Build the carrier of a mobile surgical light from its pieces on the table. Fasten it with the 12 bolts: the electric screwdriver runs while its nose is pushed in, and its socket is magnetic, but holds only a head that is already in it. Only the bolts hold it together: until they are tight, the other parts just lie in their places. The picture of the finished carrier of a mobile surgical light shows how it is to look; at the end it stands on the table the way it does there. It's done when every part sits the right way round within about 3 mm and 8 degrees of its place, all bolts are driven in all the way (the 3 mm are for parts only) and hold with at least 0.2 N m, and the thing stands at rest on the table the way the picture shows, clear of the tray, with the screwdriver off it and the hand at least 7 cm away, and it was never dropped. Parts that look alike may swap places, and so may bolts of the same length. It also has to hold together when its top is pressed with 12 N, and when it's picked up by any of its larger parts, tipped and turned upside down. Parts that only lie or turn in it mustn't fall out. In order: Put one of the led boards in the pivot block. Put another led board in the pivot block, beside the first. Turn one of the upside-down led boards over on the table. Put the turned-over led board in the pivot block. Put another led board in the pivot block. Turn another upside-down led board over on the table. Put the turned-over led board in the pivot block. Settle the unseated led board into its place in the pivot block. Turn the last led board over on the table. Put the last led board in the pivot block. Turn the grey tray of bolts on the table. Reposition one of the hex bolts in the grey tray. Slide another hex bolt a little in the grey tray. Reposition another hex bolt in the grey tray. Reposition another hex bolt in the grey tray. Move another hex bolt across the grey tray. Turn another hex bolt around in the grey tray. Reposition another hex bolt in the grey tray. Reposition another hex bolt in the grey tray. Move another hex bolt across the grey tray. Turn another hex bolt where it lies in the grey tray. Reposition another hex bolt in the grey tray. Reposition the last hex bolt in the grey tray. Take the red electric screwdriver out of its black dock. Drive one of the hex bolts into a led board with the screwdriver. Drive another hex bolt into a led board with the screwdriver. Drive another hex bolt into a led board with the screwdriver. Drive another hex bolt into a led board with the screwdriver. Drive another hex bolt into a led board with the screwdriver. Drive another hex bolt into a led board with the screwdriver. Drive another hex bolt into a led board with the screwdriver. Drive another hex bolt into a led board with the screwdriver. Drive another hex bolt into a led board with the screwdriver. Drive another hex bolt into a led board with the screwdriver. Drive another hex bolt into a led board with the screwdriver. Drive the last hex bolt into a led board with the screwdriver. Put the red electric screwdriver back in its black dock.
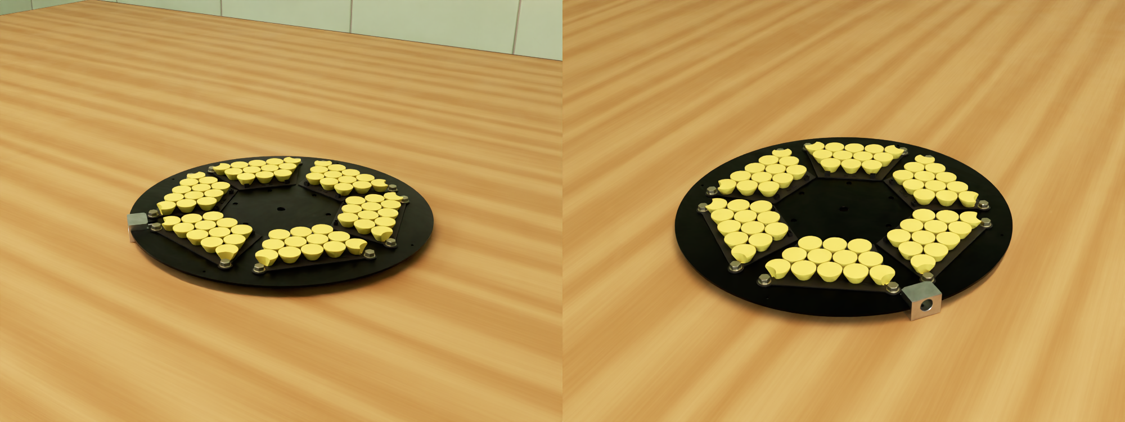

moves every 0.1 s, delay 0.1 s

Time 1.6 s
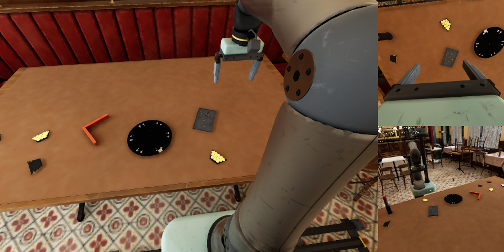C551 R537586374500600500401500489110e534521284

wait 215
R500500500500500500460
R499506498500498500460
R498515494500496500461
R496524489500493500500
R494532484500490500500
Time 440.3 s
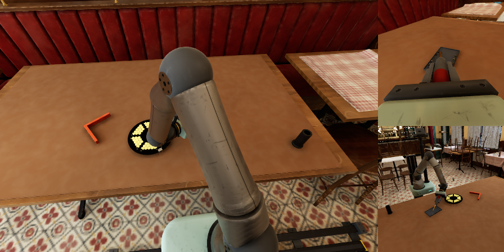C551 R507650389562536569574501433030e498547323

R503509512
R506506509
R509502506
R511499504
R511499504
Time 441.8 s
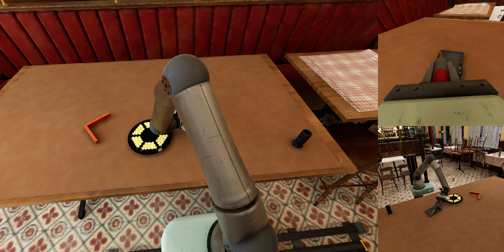C551 R512653398571536561565501424030e498554329

R506501504
R504502504
R505503504
R505503504
R504503504
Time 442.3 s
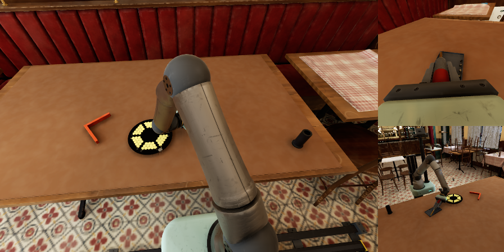C551 R514653400572535560564501423030e499554330

hold
hold
hold
hold
R502501502
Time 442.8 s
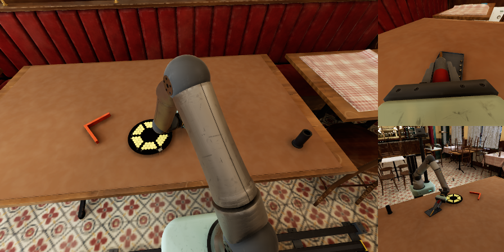C551 R514654400572535560564501423030e499555331

R500500499
R497498497
R496495495
R494493493
R491491489
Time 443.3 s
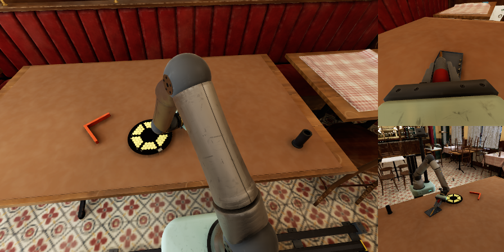C551 R512652397571536561565501424030e499552328

R489490486
R488491484
R489495486
R493497492
hold
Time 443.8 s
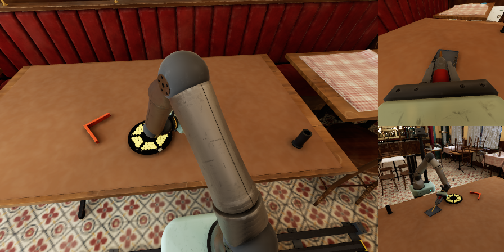C551 R507648391571536561565501424030e497549324

hold
hold
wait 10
R500495499
R500487499
R493480496498501503500
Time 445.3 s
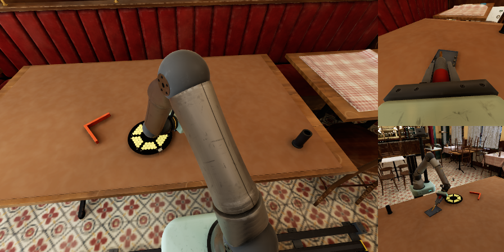C551 R507646390571536560565501424030e498547323

R480477489494503507500
R469477483491504511500
R465481481490504513500
R465485481489505514500
R464487482489505515500
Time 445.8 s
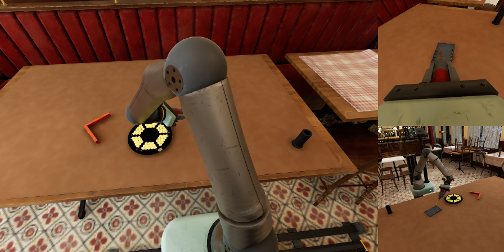C551 R491635382565559547559501419030e504538313

R465488482490505515500
R466489481491505515500
R467490481491505515500
R468490481490505516500
R469490480490505516500
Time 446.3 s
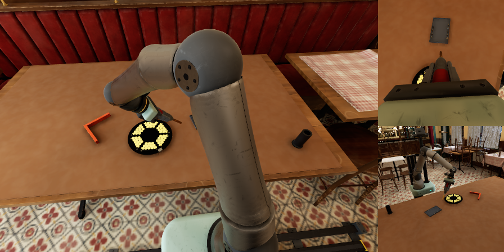C551 R473629371547583528550501414030e508534309

R471491479491505516500
R472492479492505516500
R474493480492505516500e511496499
R474494481492505516500
R474495481492506517500
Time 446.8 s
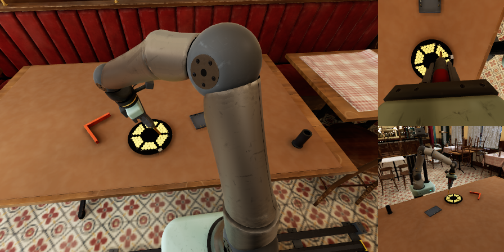C551 R457625360521597510542500409030e513532307

R475498480493506517500
R478503481493505515500
R482509484495503512500
R491516492498502506500
R498515497499501502500
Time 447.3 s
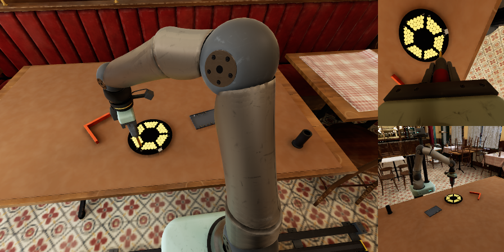C551 R447628351498600500535501406030e516531307

R500508500
R500501500
hold
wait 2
R500501500
R500505501
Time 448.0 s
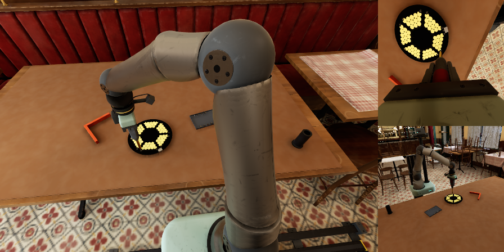C551 R447630351497600499535500406030e515531308

R499507501
R499506500
R500504500
R501504500
R500503500
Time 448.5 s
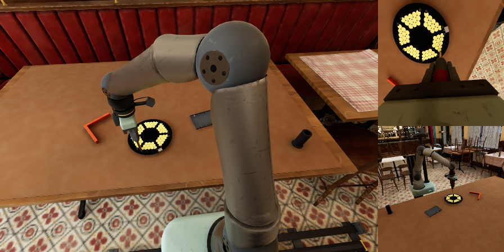C551 R447634351497600499535500406030e515532309

R500502500
hold
hold
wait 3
R500501499
R501502498
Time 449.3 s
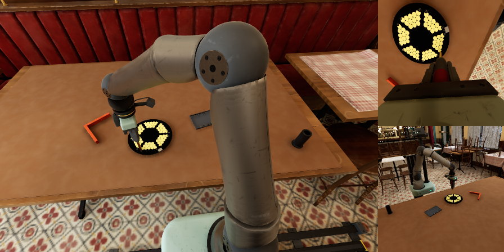C551 R447634351498600499535500406030e515532309

R500506498
R500509500
R500508500
R500506500
hold
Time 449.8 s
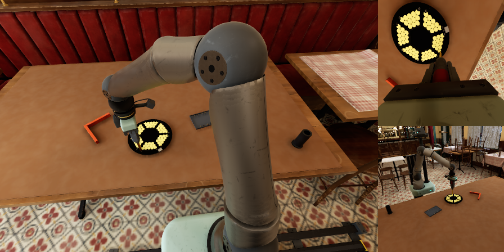C551 R447635351498600499535500406030e514533310

R501506501
hold
R500506502
R500506501
hold
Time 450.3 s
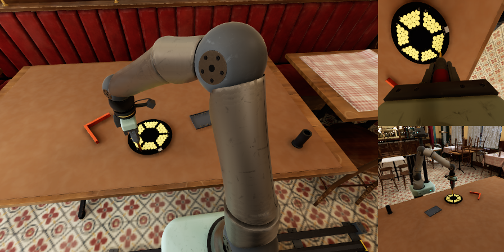C551 R447635351498600499535499406030e514533311

hold
R500505500
R500501500
R501498500
hold
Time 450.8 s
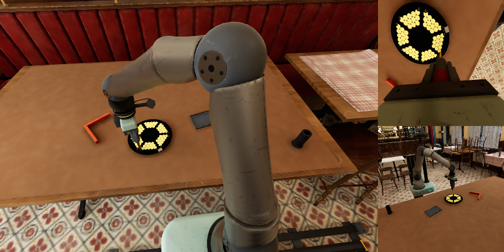C551 R447635351498600499535500406030e514533310

hold
R500501500
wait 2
R500502500
R501507501499500500500
R501512502498500501500
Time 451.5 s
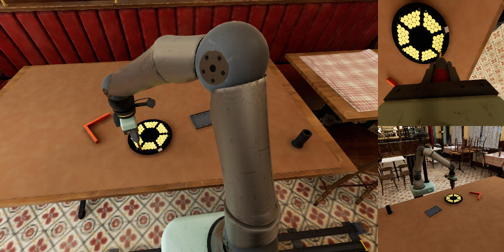C551 R447635351497600499535500406030e514533310

R502515503497500501500
R502518503
R502521503498500500500
R502522503
R502523502499500500500
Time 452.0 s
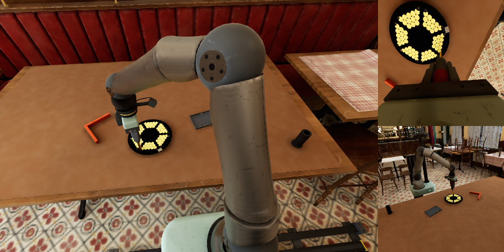C551 R447636353496600494535496407030e515535314

hold
R501522501
R501522501
hold
hold
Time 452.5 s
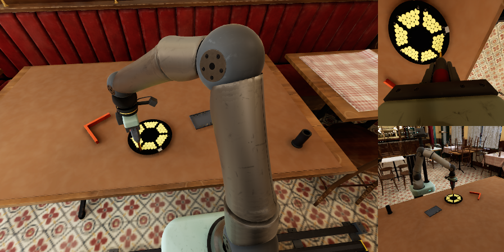C551 R447636353496600493536495407030e515535314

hold
hold
hold
hold
hold
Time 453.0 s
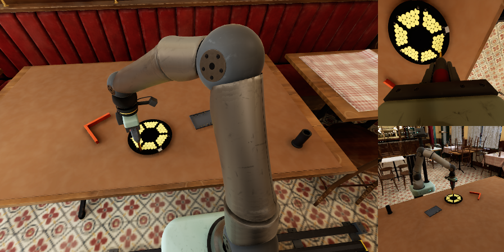C551 R447636353496600493536495407030e515535314

hold
hold
hold
hold
hold
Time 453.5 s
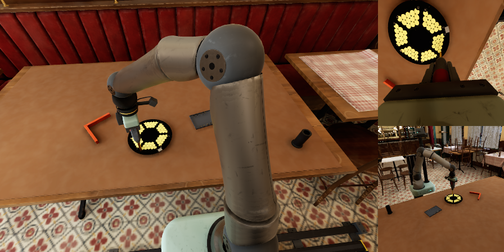C551 R447636353496600493536495407030e515535314

hold
hold
hold
R501516501
R501510501
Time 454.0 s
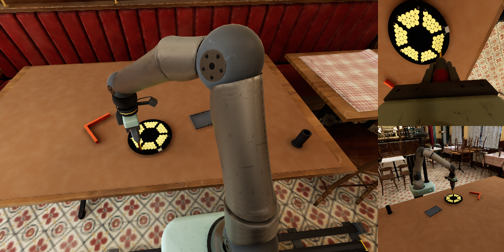C551 R447636353496600493535495407030e515535314

R501504501
R501500501
R501498501
R500499501
R498500501500501497500
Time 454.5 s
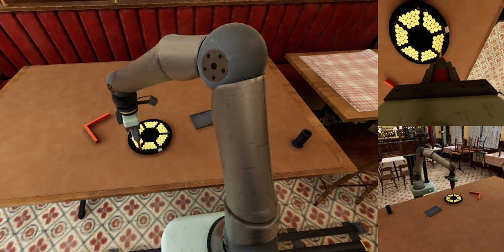C551 R447635353496600493535495407030e516534313

R496500502499500495500
R492501503497500491500
R489501505495500488500
R487501505494500487500
R487502505494500487500
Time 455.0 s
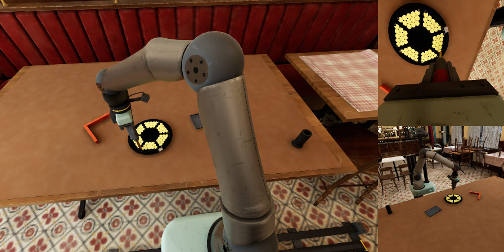C551 R443635354512598487533484407030e505542320

R488504505495499487500
R489505504495499489500
R492504503497500492500
R496502502498500496500
R498496500499500498500
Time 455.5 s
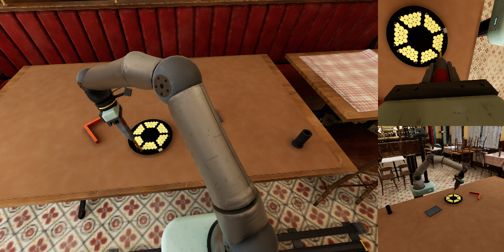C551 R438637356532592479529469409030e492554326

R500490500
R500487500
R500488501
R500492500
hold
